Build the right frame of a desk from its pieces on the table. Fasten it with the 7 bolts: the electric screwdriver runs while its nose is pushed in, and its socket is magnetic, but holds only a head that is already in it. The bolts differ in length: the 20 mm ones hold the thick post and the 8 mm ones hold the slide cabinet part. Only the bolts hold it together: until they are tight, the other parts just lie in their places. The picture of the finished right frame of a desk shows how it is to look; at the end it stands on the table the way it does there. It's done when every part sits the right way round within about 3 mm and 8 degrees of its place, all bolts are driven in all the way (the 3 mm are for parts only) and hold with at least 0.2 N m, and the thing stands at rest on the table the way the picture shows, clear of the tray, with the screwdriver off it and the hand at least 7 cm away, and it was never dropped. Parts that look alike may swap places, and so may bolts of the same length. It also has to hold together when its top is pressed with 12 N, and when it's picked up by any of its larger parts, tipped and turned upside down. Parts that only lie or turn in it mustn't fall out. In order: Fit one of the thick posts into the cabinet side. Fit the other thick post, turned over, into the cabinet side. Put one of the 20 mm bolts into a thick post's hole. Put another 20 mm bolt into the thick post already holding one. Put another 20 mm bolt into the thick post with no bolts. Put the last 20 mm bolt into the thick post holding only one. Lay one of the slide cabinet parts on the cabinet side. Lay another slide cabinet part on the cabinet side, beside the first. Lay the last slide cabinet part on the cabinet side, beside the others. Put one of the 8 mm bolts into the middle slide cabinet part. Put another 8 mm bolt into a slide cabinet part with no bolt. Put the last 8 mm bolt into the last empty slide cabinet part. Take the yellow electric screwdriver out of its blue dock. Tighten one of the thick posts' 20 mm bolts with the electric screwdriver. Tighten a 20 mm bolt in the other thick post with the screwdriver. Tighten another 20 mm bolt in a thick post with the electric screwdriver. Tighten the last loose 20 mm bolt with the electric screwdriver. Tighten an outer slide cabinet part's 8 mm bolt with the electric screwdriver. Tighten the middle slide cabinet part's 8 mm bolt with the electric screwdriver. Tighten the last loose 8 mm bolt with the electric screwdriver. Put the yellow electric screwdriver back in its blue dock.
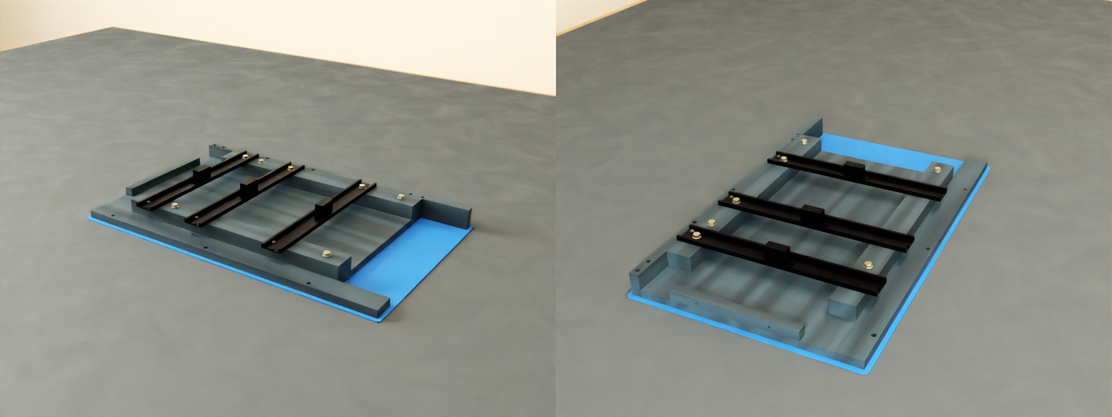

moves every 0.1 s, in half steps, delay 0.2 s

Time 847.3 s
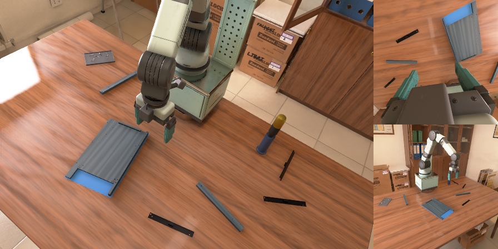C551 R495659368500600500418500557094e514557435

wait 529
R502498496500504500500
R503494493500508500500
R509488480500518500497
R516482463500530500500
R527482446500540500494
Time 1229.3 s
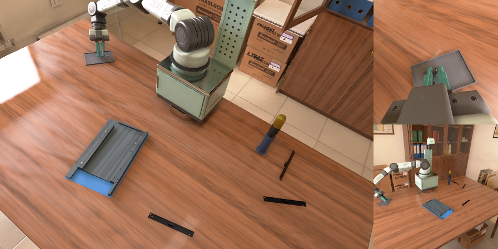C551 R413732537512572432402500483014e469650544

R500504500
R500504500
R500504500500500500494
hold
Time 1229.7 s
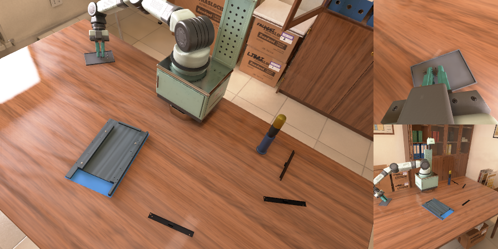C551 R413732537512572432402500483014e469650544

hold
R498504499500500500496
R498502499
hold
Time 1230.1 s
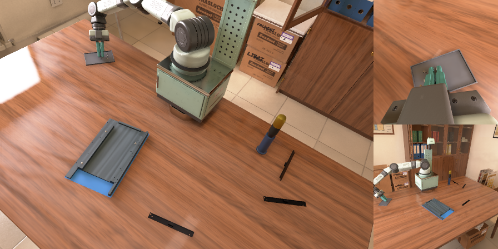C551 R413732537512572431402500483006e469651544

R501502498500500500497
hold
hold
hold
hold
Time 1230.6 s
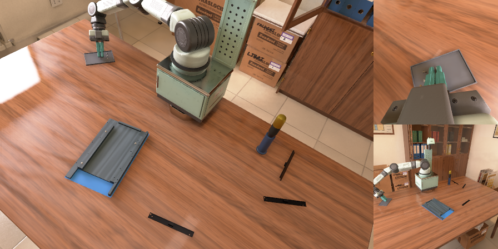C551 R413732537512572431402500483006e469651544

Re488490493
hold
hold
hold
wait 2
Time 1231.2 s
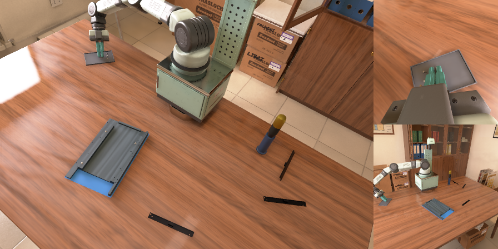C551 R413732537512572431402500483006e467649543

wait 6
R500502500
R500498500502500501500
R499492497504502500500
R502478490510508502500
R505466478516516503500
R509460463523524501500
R512460446528530501500
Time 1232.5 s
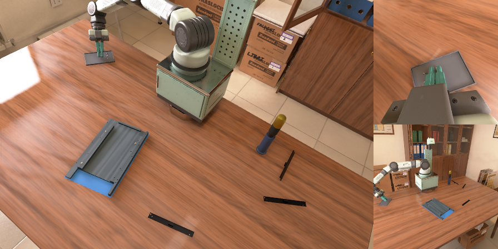C551 R413729536509575435401500486006e471638546

R519464430529534499500
R522470412529534499500
R526476404528534497500
R528478399524534495500
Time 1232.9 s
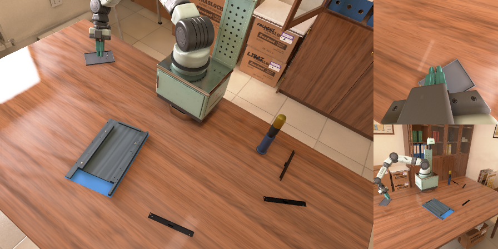C551 R416722523496586450400501508006e476611544

R527482401520534493500
R526486403518532494500
R526488398518532493500
R525492400518532493500
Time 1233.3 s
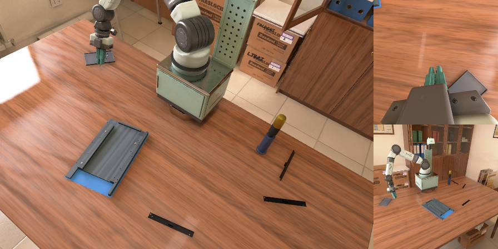C551 R421718503489594467406500533006e469591526

R525492395517532492500
R526492398515530489500
R524492397514530488500
R523494399514530488500
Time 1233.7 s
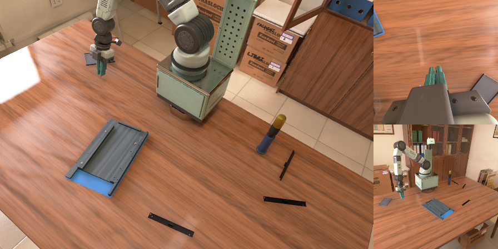C551 R426716481488598482416500554006e459581497

R527494396514530488500
R526494394514530488500
R526496394513530486500
R525498395511530485500
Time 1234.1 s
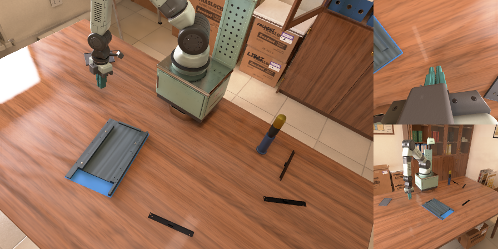C551 R432714460494600494430500571006e457577464

R527500392511530485500
R527500390511530485500
R527500390509532484500
R527500392507532483500
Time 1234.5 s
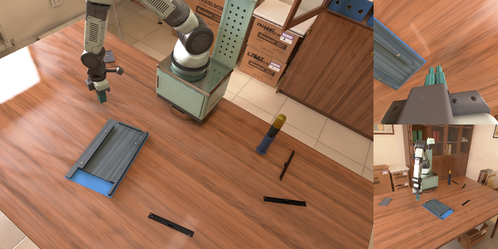C551 R437714438504600502448500585006e465580436

R525502391507532483500
R525504395505532483500
R528504393504532480500
R526504398504532480500
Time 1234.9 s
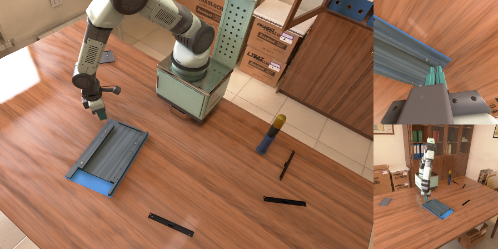C551 R442714415517598506469500595006e472586419

R525506395502534479500
R525510395500534478500
R527512396500536474500
R527516396497540471500
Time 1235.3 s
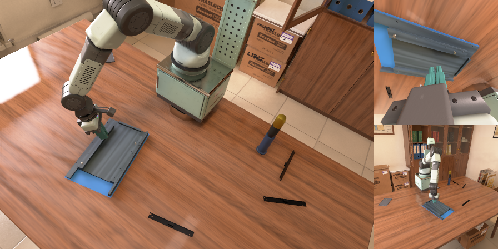C551 R448715393532595503493500600006e473595410

R521520409494540469500
R518524421493540466500
R513526445493532471500
R508528466492524477500
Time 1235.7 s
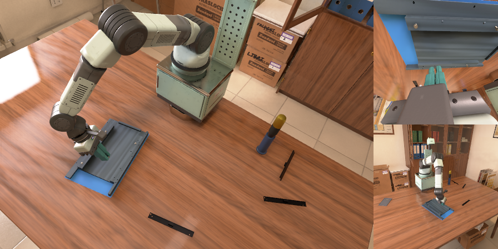C551 R453719372550586489521500598006e467608407

R503526482493514486500
R501518494496506494500
R501508498
hold
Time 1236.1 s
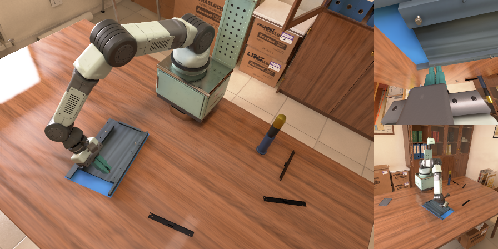C551 R455724366560577478535500594006e462616408

R499502502
hold
hold
R500500500
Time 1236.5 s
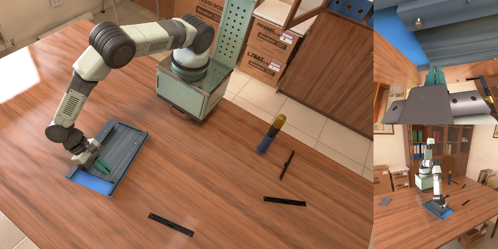C551 R455725366560577478535500594006e462616408

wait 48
R503500499
R506502496
R511502494
R514504493
R514506493
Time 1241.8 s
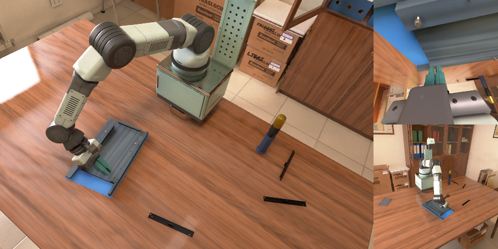C551 R456725365560577478535500594006e462616407

R513506495
R510506496
R505504498
hold
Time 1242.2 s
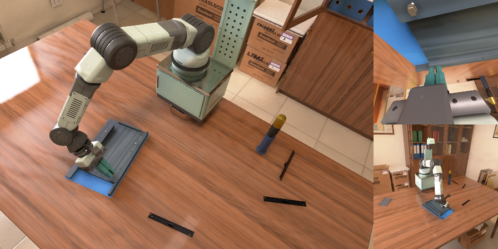C551 R458726364560577478535500594006e463616406

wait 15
R500502500
hold
R500504500
R500504500
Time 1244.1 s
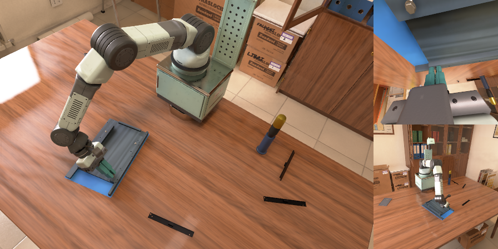C551 R459727364560577478535500594006e463617406

R500506500
hold
R500504500
hold
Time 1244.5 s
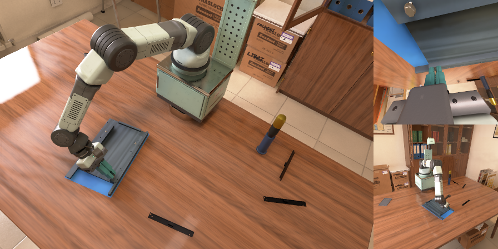C551 R459728364560577478535500594006e463617406

R501504498
R501504498
R501504498
hold
